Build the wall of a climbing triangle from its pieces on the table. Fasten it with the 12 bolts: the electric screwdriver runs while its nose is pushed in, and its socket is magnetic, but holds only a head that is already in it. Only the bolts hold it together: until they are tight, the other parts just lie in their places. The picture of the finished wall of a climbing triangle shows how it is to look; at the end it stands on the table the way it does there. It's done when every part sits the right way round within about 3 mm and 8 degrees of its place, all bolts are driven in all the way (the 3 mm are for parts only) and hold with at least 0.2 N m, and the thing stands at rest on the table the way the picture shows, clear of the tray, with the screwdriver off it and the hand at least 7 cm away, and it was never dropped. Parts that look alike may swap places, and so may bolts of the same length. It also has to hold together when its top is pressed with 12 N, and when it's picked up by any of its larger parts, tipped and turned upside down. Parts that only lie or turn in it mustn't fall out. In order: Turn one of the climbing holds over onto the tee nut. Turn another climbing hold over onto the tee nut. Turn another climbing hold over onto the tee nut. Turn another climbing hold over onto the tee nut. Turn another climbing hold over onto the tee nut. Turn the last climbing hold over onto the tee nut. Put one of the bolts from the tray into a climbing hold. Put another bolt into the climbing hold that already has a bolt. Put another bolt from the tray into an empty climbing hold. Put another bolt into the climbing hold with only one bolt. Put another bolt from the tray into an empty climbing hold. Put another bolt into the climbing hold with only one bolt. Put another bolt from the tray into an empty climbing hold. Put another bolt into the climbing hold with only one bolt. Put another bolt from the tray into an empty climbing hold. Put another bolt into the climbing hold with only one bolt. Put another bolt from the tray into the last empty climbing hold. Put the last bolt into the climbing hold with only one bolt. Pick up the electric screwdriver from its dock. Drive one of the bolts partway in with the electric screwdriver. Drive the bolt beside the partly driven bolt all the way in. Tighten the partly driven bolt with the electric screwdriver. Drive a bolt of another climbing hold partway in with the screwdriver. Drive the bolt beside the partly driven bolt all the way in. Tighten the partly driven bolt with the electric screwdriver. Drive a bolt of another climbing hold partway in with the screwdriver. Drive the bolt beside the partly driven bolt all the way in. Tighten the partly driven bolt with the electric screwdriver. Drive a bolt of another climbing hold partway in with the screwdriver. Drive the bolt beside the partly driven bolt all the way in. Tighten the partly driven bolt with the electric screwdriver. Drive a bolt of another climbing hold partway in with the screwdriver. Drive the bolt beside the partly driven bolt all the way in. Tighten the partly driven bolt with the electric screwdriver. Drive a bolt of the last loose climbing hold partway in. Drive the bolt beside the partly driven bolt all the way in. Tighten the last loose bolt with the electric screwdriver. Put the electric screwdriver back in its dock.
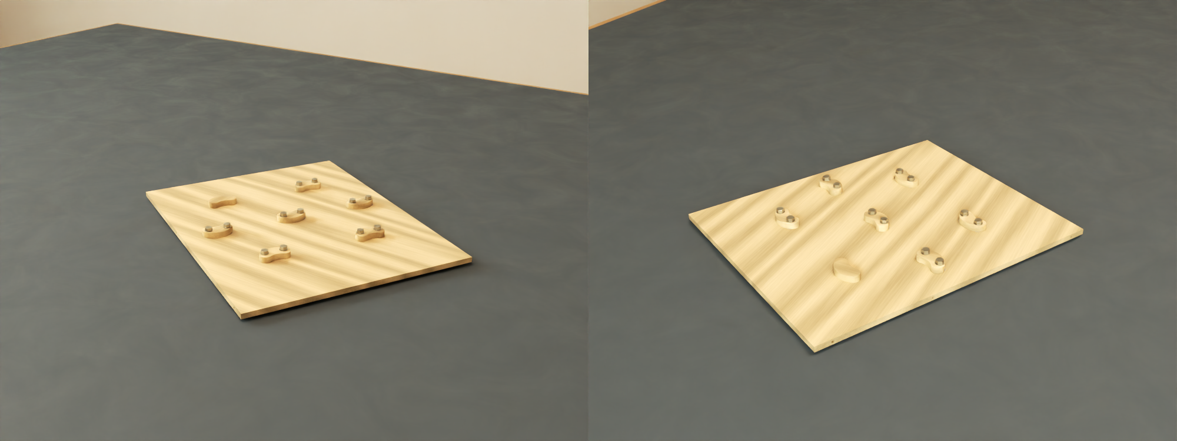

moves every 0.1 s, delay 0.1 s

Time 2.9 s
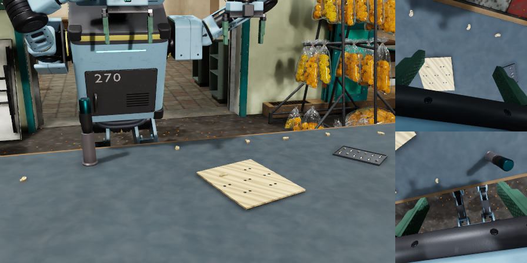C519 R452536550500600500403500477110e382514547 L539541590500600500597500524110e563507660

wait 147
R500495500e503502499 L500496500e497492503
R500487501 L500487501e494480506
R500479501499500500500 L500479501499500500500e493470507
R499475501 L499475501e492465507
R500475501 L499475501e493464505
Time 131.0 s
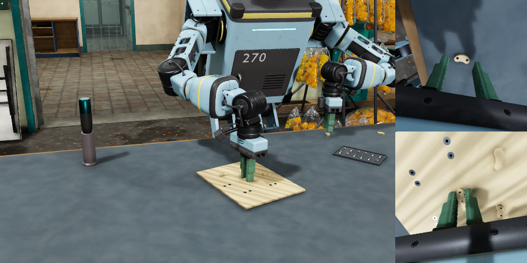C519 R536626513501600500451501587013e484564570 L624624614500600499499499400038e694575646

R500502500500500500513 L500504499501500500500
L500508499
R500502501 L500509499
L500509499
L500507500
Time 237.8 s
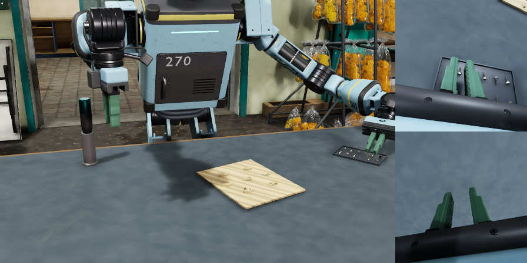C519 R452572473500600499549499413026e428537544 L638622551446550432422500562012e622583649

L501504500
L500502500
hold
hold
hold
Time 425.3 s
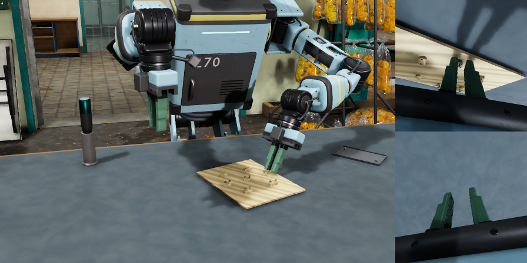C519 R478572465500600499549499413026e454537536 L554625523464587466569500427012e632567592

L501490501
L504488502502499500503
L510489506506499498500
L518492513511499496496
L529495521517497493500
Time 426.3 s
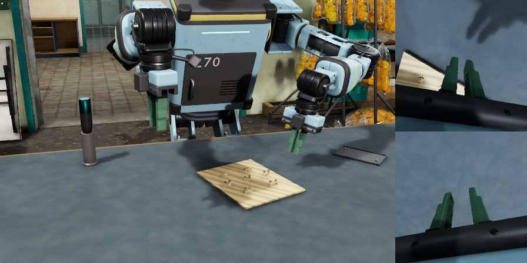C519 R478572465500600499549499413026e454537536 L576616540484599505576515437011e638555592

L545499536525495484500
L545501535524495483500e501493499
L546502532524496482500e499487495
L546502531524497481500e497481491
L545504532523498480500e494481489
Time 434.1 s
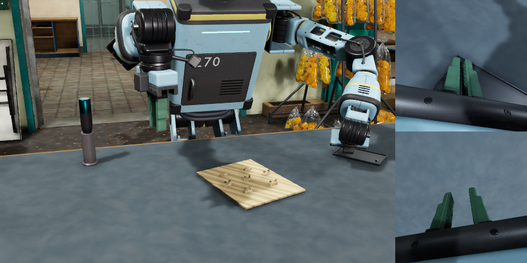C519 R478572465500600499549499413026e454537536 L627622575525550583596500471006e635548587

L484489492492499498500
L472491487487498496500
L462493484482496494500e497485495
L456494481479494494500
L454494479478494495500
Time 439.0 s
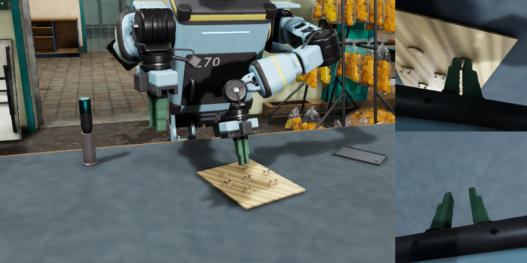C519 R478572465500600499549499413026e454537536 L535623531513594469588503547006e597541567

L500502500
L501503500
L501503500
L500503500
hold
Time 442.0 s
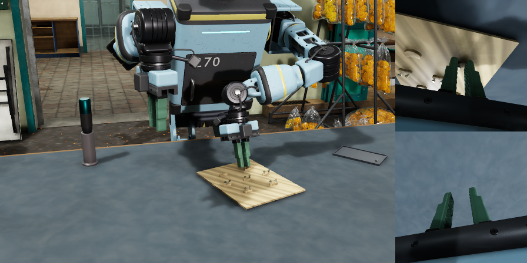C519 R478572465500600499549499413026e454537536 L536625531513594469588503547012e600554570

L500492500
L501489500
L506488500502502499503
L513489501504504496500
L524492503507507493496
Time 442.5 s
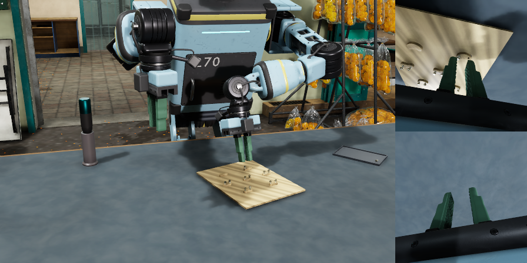C519 R478572465500600499549499413026e454537536 L538619532515595471590500544015e602550570

L537495507511511489500e517485502
L546495509515514487500
L550494510518515487500
L552494510519515488500
L553495510520516488500e518486506
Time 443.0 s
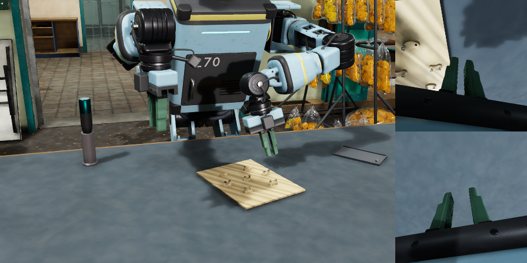C519 R478572465500600499549499413026e454537536 L560616536529595489594474520011e611544571

L553497510521516489500
L553497509521515490500
L554498509522514491500
L552499509523514493500e511494506
L551500509524514494500
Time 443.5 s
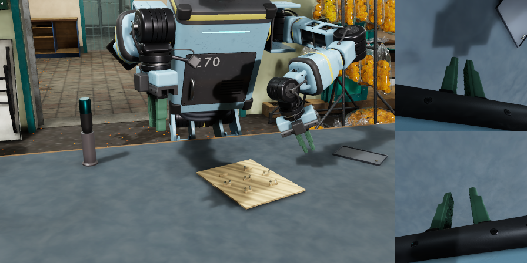C519 R478572465500600499549499413026e454537536 L589615541547587515587457478011e620539575

L551500508524513495500
L552503508524513496500
L552503508525512497500
L552504510526511498500e503505502
L551504511525510499500
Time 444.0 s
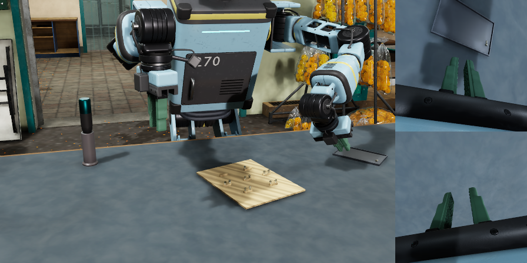C519 R478572465500600499549499413026e454537536 L618616545559570539575470441011e625540578

L547503509524509500500
L542505506522507501500
L533507504517506501500
L522508503511504500500
L512509502506502500500
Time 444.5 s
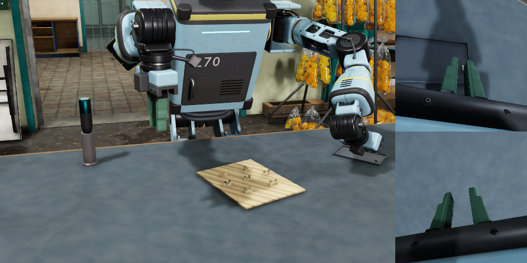C519 R478572465500600499549499413026e454537536 L640619549565552555566498425011e625546579

L505510500
L501509499
L500507500
L500504500
hold
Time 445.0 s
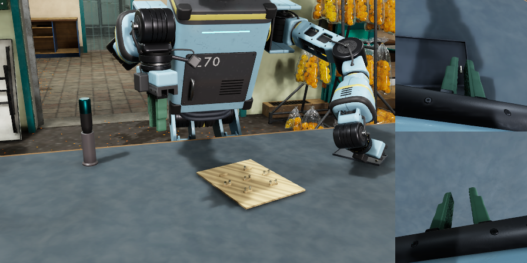C519 R478572465500600499549499413026e454537536 L642623549566550556565500424011e623550578

hold
L500500500501500500500
hold
hold
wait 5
L501501499499501500500
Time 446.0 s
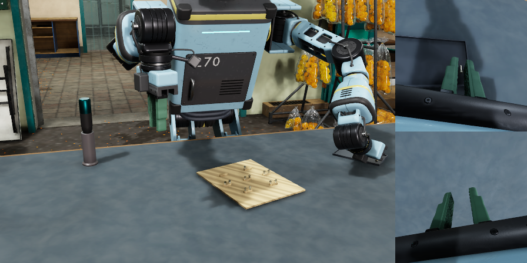C519 R478572465500600499549499413026e454537536 L642623549566550557565501424011e622551578

L502501498
L501502499
L500503500
L499503501
L498501502
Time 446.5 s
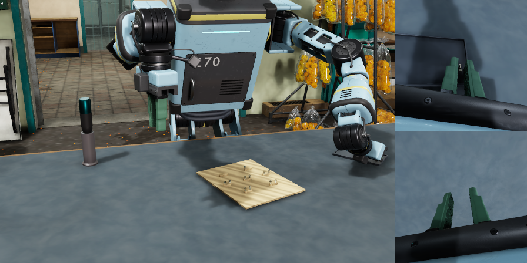C519 R478572465500600499549499413026e454537536 L643624549566550556564500423011e622551578

L497500503
hold
L499500501
hold
hold
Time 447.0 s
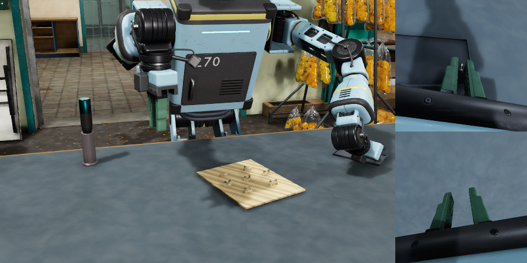C519 R478572465500600499549499413026e454537536 L642624550566550556564500423011e623551579

hold
Le507515509
hold
hold
hold
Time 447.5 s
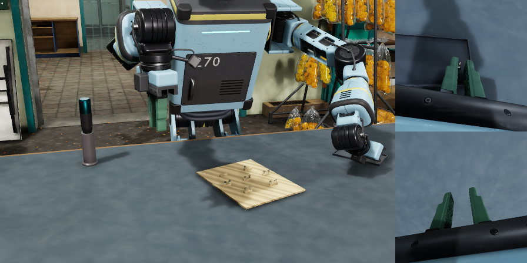C519 R478572465500600499549499413026e454537536 L642624550566550556564500423011e624555581

L500500500
hold
hold
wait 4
L501501499
L502501499
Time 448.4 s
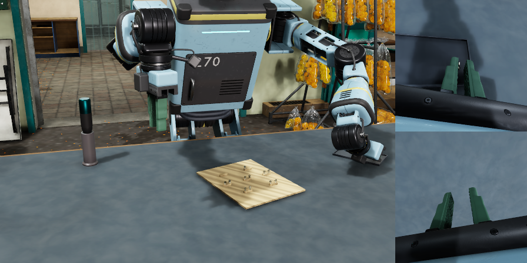C519 R478572465500600499549499413026e454537536 L642624550566550556564500423011e624555581

L501502499
L500502500
L500503500
L500503500
hold
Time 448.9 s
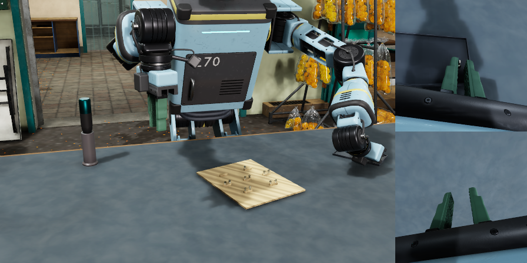C519 R478572465500600499549499413026e454537536 L643625549566550556564500423011e624555581

L500501500500500500497
hold
L500501500500500500497
hold
hold
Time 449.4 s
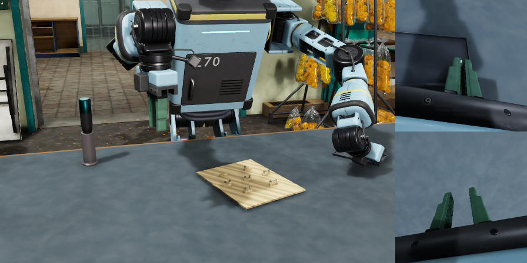C519 R478572465500600499549499413026e454537536 L643625549566550556564500424004e623556581

hold
hold
L500501500500500500506
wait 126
L500501501500500500515
L500501501500500500506
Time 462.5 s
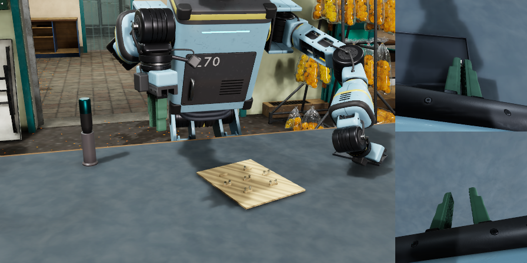C519 R478572465500600499549499413026e454537536 L643625549566550556565500424012e623556581

hold
L501500499
L500498499
L499495500499501500500
L500492500
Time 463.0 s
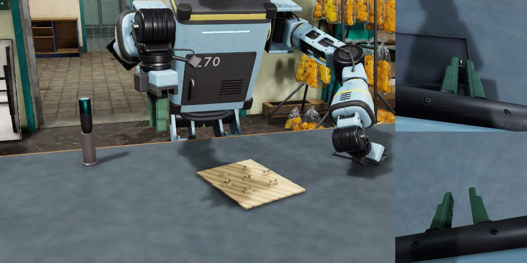C519 R478572465500600499549499413026e454537536 L642625549567550556564500424010e623556581

L501490501500504501500
L502489503500507501500
L501495503500506500500
L501502501
L500506500
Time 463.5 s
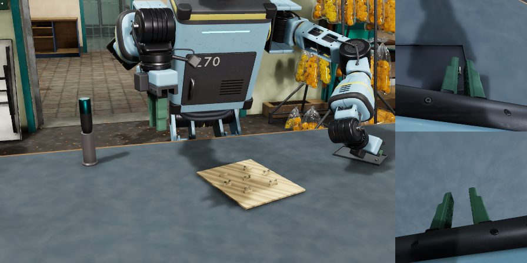C519 R478572465500600499549499413026e454537536 L643621550571550550558500418010e628552583

L500506500
hold
L500501500
hold
hold
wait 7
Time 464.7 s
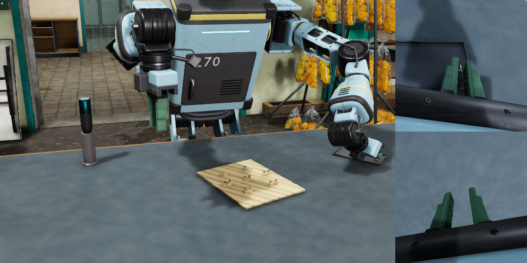C519 R478572465500600499549499413026e454537536 L643623550571550550558500419010e628553582

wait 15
L501501500500501500500
L502501500
L502502500501501500500
L501503499
L500504500
L499502501
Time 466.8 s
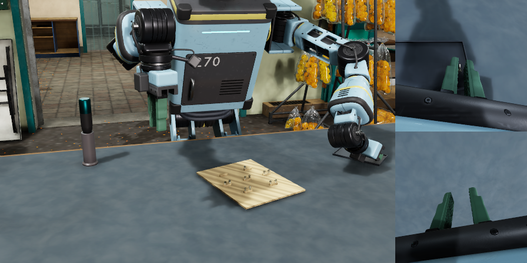C519 R478572465500600499549499413026e454537536 L643624550571550549557500418010e627553582

L499501502
L499500502
hold
hold
hold
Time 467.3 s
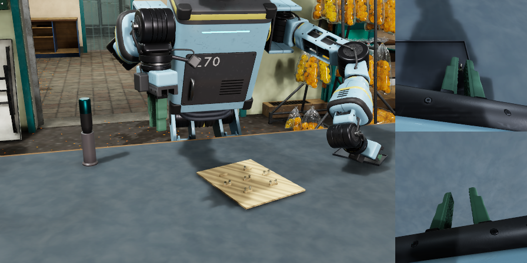C519 R478572465500600499549499413026e454537536 L643624551571550549557500418010e628554583

hold
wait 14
L501500499
hold
L500502500
L500503500
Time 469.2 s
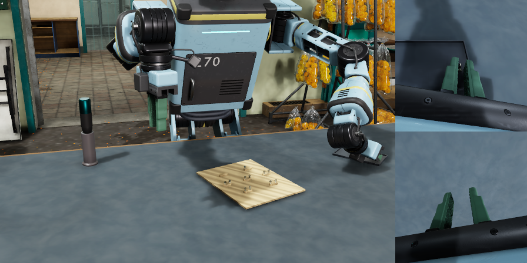C519 R478572465500600499549499413026e454537536 L643625550571550549557500418010e627554583

L500503500
L500502500
L500501500500500500497
hold
L500501500500500500497
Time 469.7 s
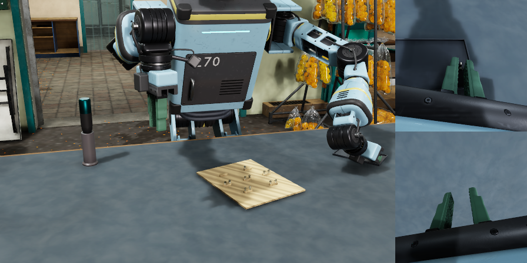C519 R478572465500600499549499413026e454537536 L643625550571550549557500418006e627554582

hold
hold
hold
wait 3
Le507522514
hold
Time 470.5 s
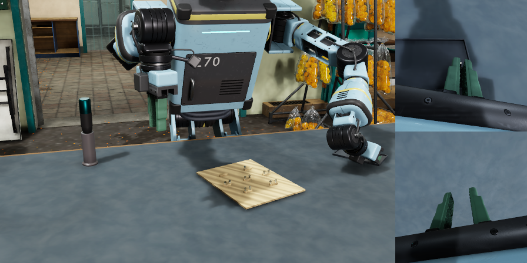C519 R478572465500600499549499413026e454537536 L643625550572550549556500417006e627554582

hold
hold
hold
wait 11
L501499500
L501496501
